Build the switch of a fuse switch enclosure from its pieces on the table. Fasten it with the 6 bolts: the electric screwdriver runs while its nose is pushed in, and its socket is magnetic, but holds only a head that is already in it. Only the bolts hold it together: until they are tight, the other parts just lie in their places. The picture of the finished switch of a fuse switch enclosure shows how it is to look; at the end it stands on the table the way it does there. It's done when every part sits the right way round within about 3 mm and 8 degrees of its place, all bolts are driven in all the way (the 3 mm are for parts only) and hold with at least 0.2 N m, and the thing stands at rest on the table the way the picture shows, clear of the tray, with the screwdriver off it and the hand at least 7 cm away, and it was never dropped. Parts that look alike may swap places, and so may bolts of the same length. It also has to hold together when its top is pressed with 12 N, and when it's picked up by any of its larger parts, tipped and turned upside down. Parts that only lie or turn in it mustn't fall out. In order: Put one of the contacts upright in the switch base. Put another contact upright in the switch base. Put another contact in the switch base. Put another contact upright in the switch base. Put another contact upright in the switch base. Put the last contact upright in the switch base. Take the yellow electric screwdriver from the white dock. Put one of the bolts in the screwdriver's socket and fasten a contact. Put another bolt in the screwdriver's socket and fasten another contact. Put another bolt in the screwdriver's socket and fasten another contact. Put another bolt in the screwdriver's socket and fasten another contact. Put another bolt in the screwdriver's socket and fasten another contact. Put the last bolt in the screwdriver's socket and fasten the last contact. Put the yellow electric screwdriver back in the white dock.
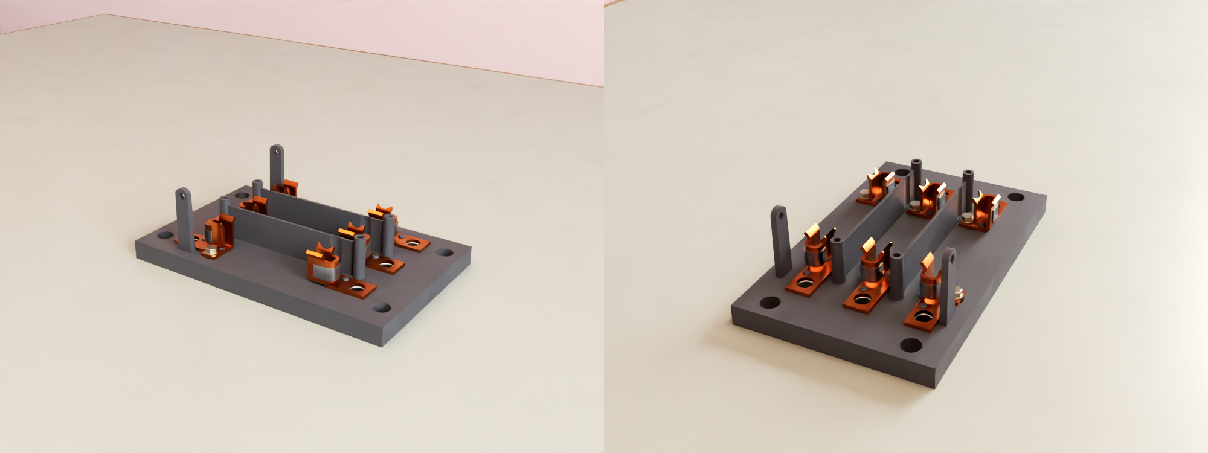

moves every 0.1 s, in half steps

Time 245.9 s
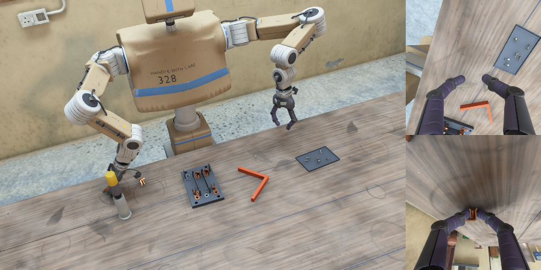C536 R378745508448585504493501400009t500487647i500513647e386641500 L559716548500600499572500430032t500524646i500476647e591626585

hold
Rt500506498i500492497
Rt500505498
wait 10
R499496503
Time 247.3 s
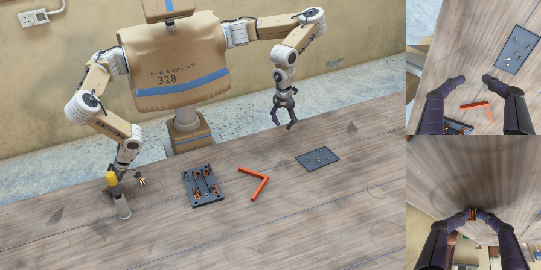C536 R378745508448585504493501400008t500488646i500513647e386641500 L559716548500600499572500430032t500524646i500476647e591626585

R499490503
R499480503
R499468503497502499500
R501458502494508499500
